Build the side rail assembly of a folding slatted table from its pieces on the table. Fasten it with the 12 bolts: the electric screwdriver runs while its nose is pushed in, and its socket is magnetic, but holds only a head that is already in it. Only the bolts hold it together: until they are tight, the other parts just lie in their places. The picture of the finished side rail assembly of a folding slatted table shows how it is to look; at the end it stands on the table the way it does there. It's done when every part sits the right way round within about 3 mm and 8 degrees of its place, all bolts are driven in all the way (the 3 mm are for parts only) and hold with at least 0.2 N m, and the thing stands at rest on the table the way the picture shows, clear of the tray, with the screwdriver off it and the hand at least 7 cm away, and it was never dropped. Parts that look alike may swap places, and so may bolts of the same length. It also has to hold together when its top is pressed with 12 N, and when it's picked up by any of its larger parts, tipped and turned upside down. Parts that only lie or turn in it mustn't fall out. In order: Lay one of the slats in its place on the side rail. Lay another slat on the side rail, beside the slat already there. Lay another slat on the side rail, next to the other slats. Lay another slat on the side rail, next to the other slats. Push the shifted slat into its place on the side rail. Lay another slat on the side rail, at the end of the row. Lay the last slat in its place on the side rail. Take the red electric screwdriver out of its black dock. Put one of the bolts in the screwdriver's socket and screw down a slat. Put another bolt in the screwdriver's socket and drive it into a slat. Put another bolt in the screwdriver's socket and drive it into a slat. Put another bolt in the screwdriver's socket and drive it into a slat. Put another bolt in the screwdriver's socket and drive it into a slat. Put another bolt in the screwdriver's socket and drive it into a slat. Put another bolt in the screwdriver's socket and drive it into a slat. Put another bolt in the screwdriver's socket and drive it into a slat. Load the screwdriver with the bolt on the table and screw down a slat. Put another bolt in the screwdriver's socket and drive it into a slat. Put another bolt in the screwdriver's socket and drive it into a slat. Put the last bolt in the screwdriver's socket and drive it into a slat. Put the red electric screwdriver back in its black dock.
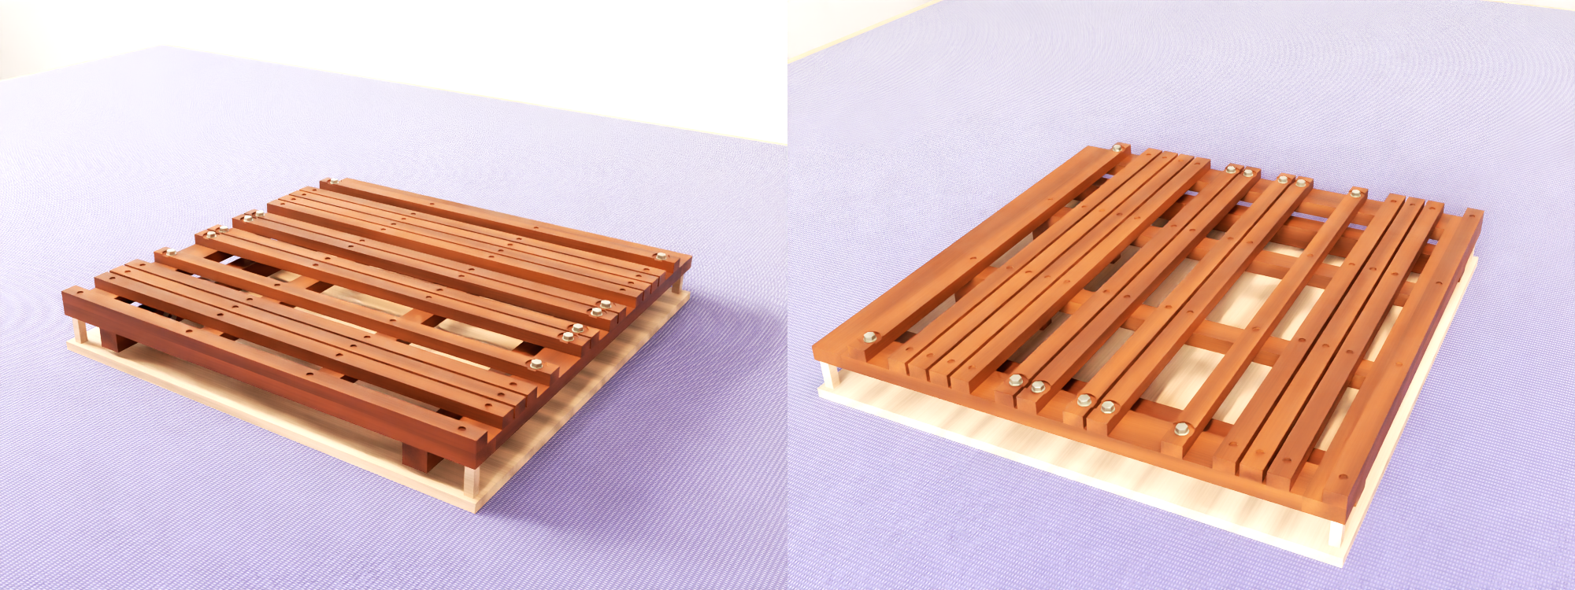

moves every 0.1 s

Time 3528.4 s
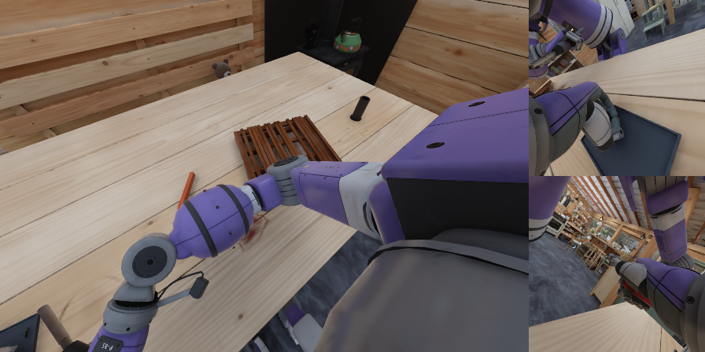C554 R450599214487581443484441421000t567594580i521533569m505534569r489532566e516582305 L377623223507600499401507509000t518460604i519446605m506456569r490460561e396554180 E462555

Lt500498500m500500497r500499497
Lt500497500i500503500m500500497r500499497
Lm500500497
Lm500500497r500499497
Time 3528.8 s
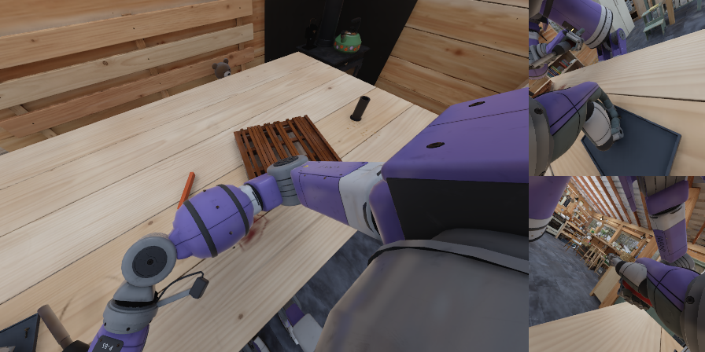C554 R450599214487581443484441421000t567594580i521533569m505534569r489532566e516582305 L377623223507600499401507509000t518460604i519446606m507456566r490459558e395554180 E462555

Lt501496499i501504499m500500497
Lm500499498r500499498
Lr500499499
Lm500499499
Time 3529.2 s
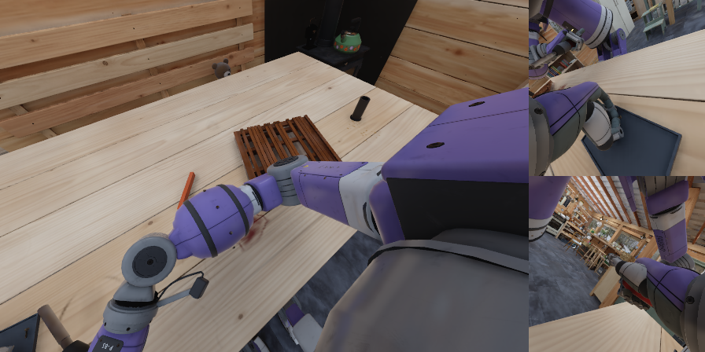C554 R450599214487581443484441421000t567594580i521533569m505534569r489532566e516582305 L377623223507600499401507509000t518460605i520446606m506455563r490457556e395554180 E462555

hold
Li500504498
hold
L501500499
L501498500
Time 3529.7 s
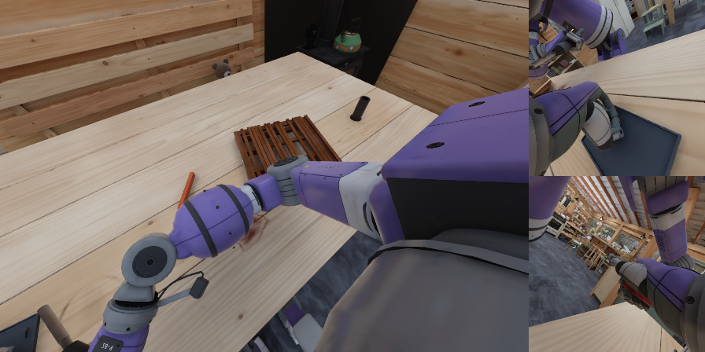C554 R450599214487581443484441421000t567594580i521533569m505534569r489532566e516582305 L377623223507600499401507509000t518460605i519446607m507455562r490457556e396554180 E462555

L500496500
L500494500t500498500i501502499m500500501r500500501
L500492500t500498499m500500502r500501502
L500493500t500497499i501504499
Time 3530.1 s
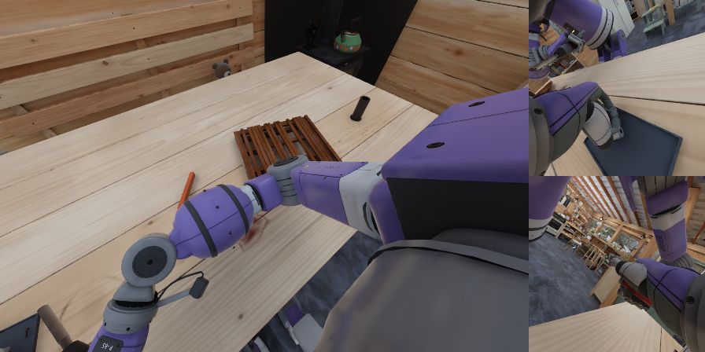C554 R450599214487581443484441421000t567594580i521533569m505534569r489532566e516582305 L377620223507600499401507509000t518459605i520446607m507455563r490457557e395553179 E462555

L500496500t500496498i500504498
Lt500495498i500505498r500500499
Lm500500499r500499499
Li501505497
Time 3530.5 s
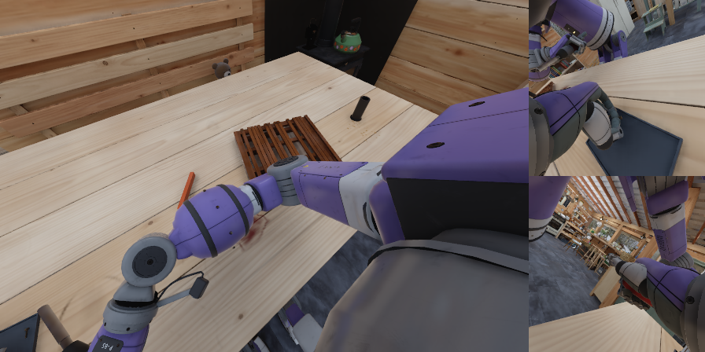C554 R450599214487581443484441421000t567594580i521533569m505534569r489532566e516582305 L377619223507600499401507509000t518459606i519447607m507455564r490457557e395552178 E462555

Lr500499499
Lm500500499
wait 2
E503500
E517497
E543493
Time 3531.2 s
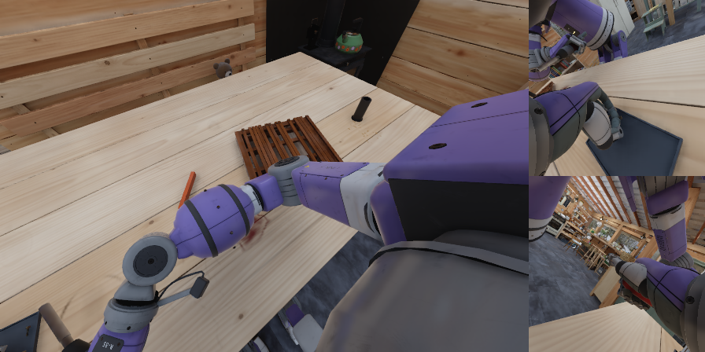C554 R450599215486581443484441421000t567594580i521533569m505534569r489532566e517582305 L377619224507600499401507509000t518459606i519447607m507455563r490457556e395552179 E463555

E576488
E608484
E634480
E650477
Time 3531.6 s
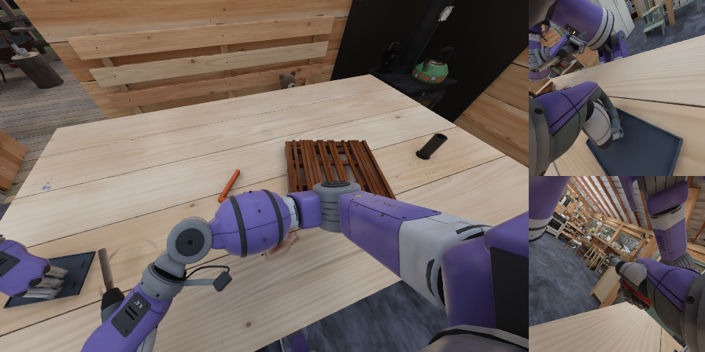C552 R449600232470581450460441430000t567594580i521533569m505534569r489532566e540583297 L383620263506600497408507539000t518459606i519447607m507455563r490457556e386553215 E485551

E655476
E649477
E632480
E605484
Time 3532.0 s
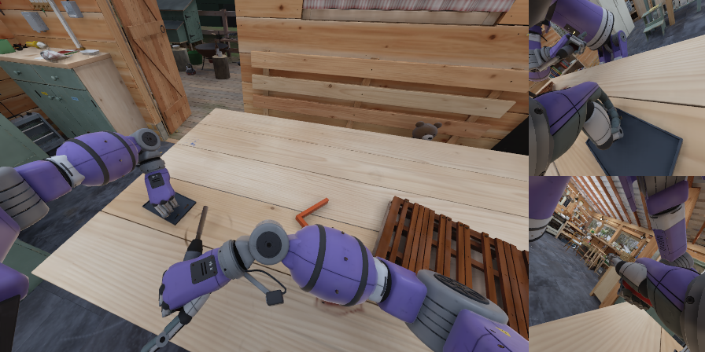C546 R458601261445581478426441468000t567594580i521533569m505534569r489532566e570584258 L424621327503600494451507587000t518459606i519447607m507455563r490457556e397554287 E522546

E570489
hold
hold
hold
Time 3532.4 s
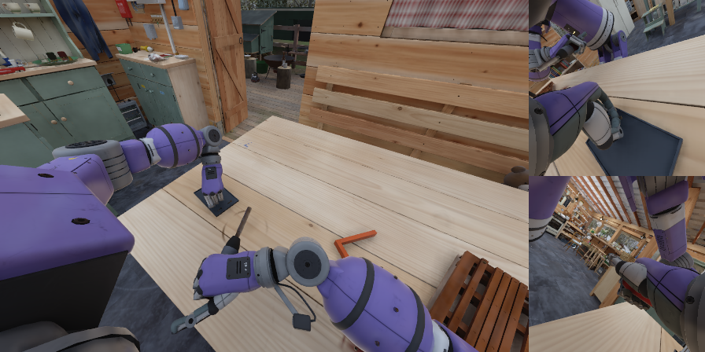C543 R470602273441581496420441492000t567594580i521533569m505534569r489532566e575586236 L457623345501600493480507598000t518459606i519447607m507455563r490457556e420556315 E535543

hold
hold
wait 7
L501494500
L501487500
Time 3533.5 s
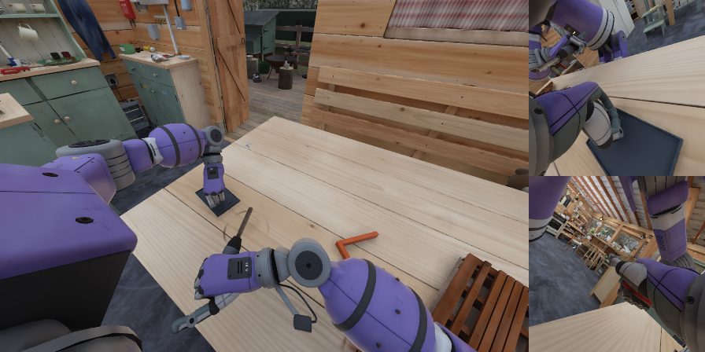C543 R470603273441581497419441493000t567594580i521533569m505534569r489532566e575586235 L458622346501600493481507598000t518459606i519447607m507455563r490457556e420556316 E536543

L503478500500498501500
L506471499500496501500
L512472498500491502500
L518476496501486504500
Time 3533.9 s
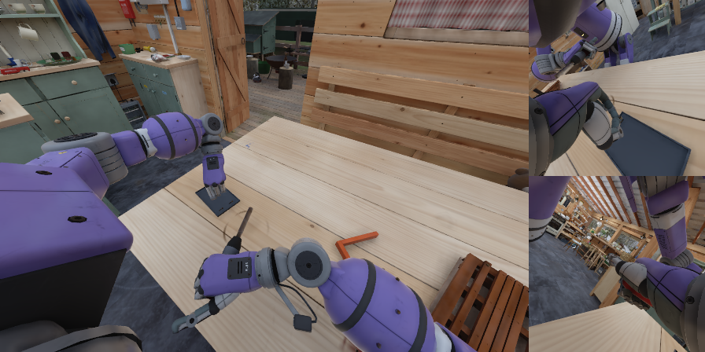C543 R470602273441581497419441493000t567594580i521533569m505534569r489532566e575586235 L461611345499600494474506596000t518459606i519447607m507455563r490457556e418552316 E536543

L522482495501484505500
L523484494501483505500
L524485494501483505500
L525484494502482505500
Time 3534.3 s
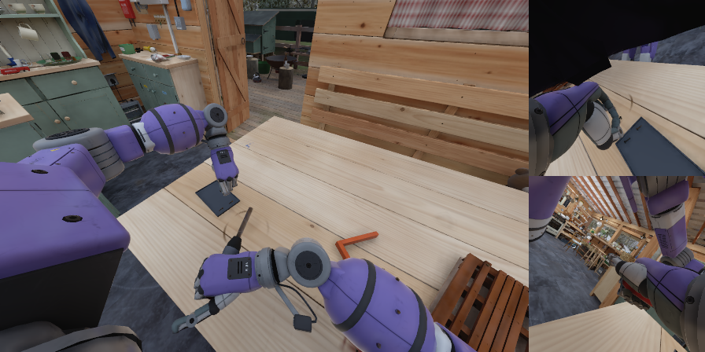C543 R470603273441581497419441493000t567594580i521533569m505534569r489532566e575586235 L470604343493600495451501587000t518459606i519447607m507455563r490457556e417550316 E536543

L525485494502483504500
L523485494502483504500e499493501
L524486494502483504500
L524487494503483504500
